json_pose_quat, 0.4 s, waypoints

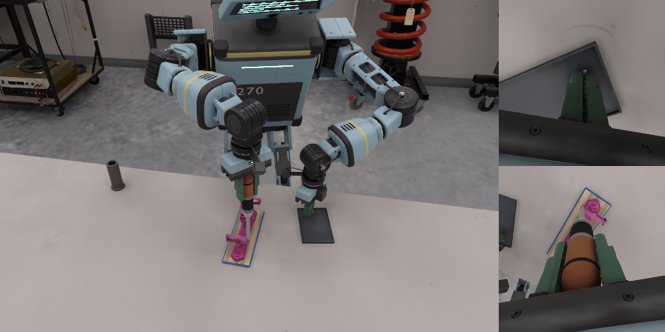R 627 -109 245, 1 1 -100, 46 -89 -1, 30. L 476 100 15, 0 0 -100, -75 67 0, 2. Base. Camera 1341 -170 861, -80 7 -60, 9 100 0
{"right": {"position": [0.627, -0.109, 0.245], "rotation": [0.004, -0.972, -0.236, -0.005], "gripper": 0.030}, "left": {"position": [0.476, 0.100, 0.015], "rotation": [0.001, 0.409, -0.912, -0.001], "gripper": 0.002}, "base": [0.000, 0.000, 0.000]}

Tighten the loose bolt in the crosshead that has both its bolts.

{"right": {"position": [0.627, -0.110, 0.241], "rotation": [0.003, -0.972, -0.236, -0.003], "gripper": 0.000}, "left": {"position": [0.476, 0.100, 0.017], "rotation": [0.001, 0.409, -0.913, -0.001], "gripper": 0.000}}
